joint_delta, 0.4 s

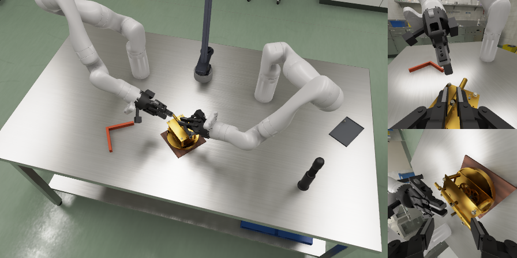R joints -27 43 -40 124 -59 33 37, 397 -74 151, -4 81 -59, -24 -58 -78, 60. L joints -24 66 -42 110 -51 45 148, 404 12 134, -25 -93 -28, -97 26 0, 13. Camera 1139 258 1235, -54 -15 -83, -25 97 -1

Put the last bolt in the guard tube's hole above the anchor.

L480431522534496525406513
